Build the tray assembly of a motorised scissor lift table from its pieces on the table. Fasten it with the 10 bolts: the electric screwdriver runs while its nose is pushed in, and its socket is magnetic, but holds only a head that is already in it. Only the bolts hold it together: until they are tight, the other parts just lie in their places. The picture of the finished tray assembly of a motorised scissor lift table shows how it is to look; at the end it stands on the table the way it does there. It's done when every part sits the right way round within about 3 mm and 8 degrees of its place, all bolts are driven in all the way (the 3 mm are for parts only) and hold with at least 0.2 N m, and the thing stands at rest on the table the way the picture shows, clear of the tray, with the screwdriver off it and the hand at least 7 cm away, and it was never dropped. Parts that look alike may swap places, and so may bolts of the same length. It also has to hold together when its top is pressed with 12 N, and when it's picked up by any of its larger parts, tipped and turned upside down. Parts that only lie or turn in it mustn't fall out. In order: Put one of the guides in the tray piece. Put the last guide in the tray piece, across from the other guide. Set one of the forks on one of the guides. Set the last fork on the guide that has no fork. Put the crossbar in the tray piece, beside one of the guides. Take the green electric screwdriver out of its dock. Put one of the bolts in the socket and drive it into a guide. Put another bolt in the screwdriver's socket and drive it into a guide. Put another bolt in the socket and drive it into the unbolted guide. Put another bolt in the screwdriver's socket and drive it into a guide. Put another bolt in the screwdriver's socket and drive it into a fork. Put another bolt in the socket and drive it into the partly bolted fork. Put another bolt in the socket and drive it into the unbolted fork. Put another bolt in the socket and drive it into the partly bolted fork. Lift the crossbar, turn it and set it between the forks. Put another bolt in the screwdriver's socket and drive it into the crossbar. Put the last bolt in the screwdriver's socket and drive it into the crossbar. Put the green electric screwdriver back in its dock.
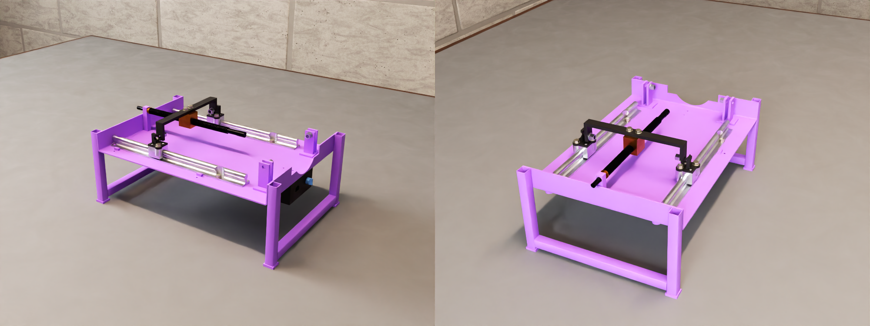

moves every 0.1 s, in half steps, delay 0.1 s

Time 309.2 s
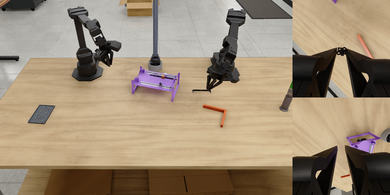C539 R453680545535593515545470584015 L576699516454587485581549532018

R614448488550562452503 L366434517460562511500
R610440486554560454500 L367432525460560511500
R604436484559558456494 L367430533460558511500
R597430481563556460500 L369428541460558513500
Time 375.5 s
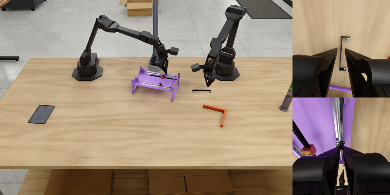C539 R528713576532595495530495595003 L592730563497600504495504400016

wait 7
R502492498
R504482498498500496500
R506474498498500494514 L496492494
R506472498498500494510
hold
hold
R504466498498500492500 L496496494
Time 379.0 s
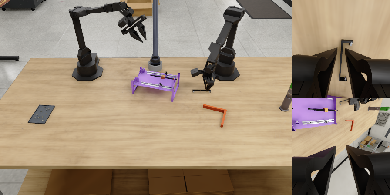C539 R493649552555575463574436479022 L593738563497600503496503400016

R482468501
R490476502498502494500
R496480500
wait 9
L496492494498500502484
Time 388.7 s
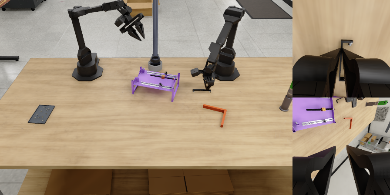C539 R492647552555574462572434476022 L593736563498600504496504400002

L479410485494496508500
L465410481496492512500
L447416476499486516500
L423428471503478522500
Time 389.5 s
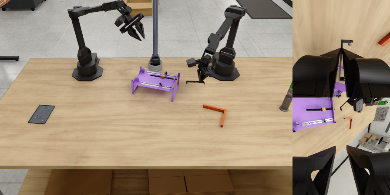C539 R492647552555574462572434476022 L574716556479598506515509402002

L373420464511470536500
L375414468513472536500
L375410474515474537500
L375406480517476537500
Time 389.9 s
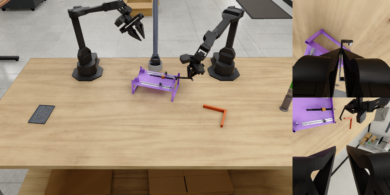C539 R492647552555574462572434476022 L555704551461591508529521407002

R500486500 L377404484519478537500
R508500494498500496500 L380398490521480537500
R518514485498500498500 L384394494523482537500
R529532477 L388390498523484537500
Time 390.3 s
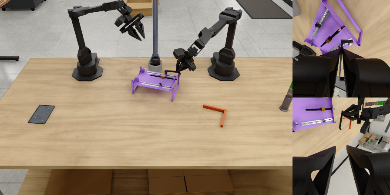C539 R493648552556574462571434477022 L537691549443581513535538415002

R535540471 L394392502523488535500
R537542469 L406398505521492533500
R535538471 L422410509519494529500
R529532475 L442424510515496524500
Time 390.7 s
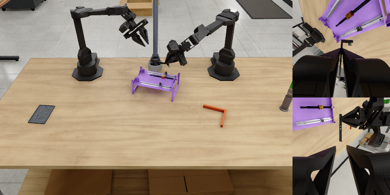C539 R498655547555574462572435476022 L522677549430569519533555423002

R521522479 L460440507511498518500
R512510486 L474456507
R506500492498502496500 L486468504
R502488498 L494470502498500506500
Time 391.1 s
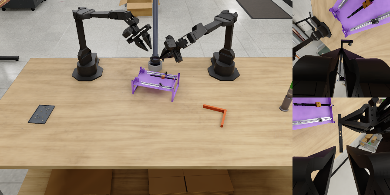C539 R501659545555574462572434476022 L517672550426563521531561427002

R500480500498500494500 L500472502
L500472502
L500472502496500506500
hold
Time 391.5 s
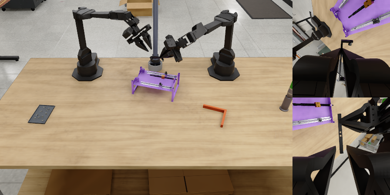C539 R501659545555574462571434476022 L517672550426563522531561427002

R498478500496500496500
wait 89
R500482500
R506492496498500496500
R514502490
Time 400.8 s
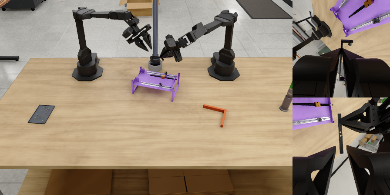C539 R501659545556574462571434476022 L517672550426563521531561427002

R521514483
R523520479500500496500
R523516479
R521510479
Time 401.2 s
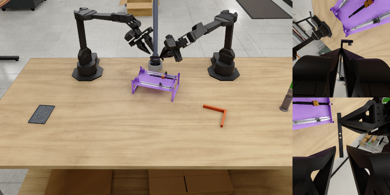C539 R504663543556574462571434476022 L517672550426563521531561427002

R519504481498498494500
R519498483
R514492486
hold
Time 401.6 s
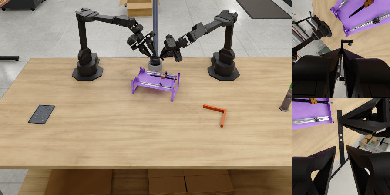C539 R507667540556574463571434476022 L517672550426563521531561427002

R504480496
R502474500
R500474500
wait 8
R500476502496500496478
hold
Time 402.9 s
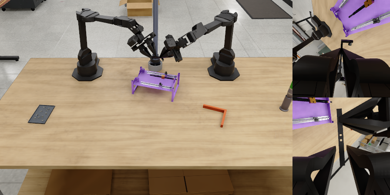C539 R507667540556574463571434476019 L517672550426563521531561427002

hold
R500476502
hold
hold
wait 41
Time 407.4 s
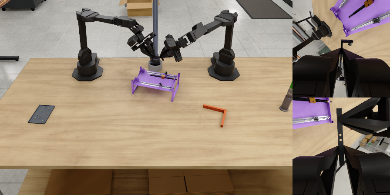C539 R507667540556574462571434476009 L517671550425563521531561427002

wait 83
L500476502496500504516
hold
hold
hold
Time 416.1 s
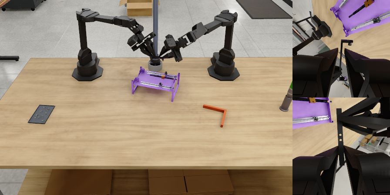C539 R507667540556574462571434476009 L517671550426563521531561427018

L502474500
L512462498496500506500
R500478500 L526446495
L546430488494498506500
L561416484
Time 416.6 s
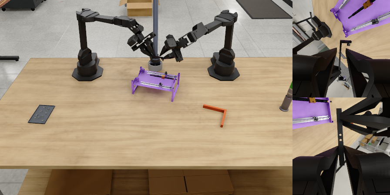C539 R507667540556574462571434476009 L520670549426564522531562428018

L573420475490492506500
R498478500498502494500 L579436465490484502512
R498488506504506494500 L584458447488474498500
R496500512514514492500 L592478433486466496521
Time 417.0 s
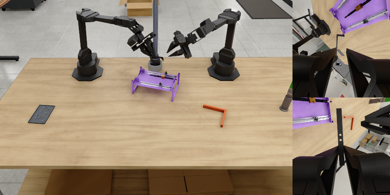C539 R507667540556574463571434476009 L529664545425564517535560428025

R497520518526524491500 L601492422484458495500
R497536526538534491500 L611496416484452493516
R495548534548544488500 L619498418484450491500
R491558540554552488500 L623500424482450491516
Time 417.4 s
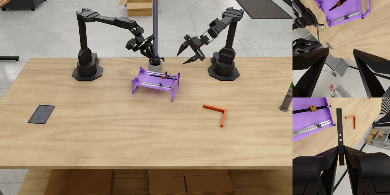C539 R506673543553578467560438450009 L547667530428569494556553437054

R490564544558558490500 L630502432482452491500
R486566547560562492500 L632500437480452491500
R484564547558566494500 L636500445482452489500
R482564547558568496500 L638500453480452489500
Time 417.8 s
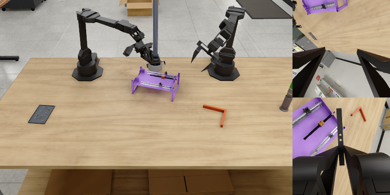C539 R504684550547585477533458415009 L567671519438573471575545451066

R482562547556568496500 L641500461480454489500
R480560549554568498500 L643500467480454487500
R480554547548564500500 L645498475482454487500
R481550543542558503500 L648498483482454487500
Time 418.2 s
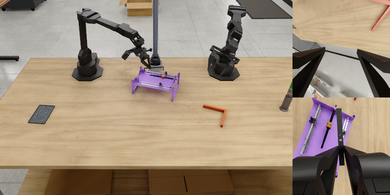C539 R501694556541590485499484401009 L587674513451574454587536466066

R485550535534546503500 L648498493479456485500
R489552526526536501500 L650498499479456485500
R495554516516524501500 L648498509479456483500
R498554508 L649498515481456483500
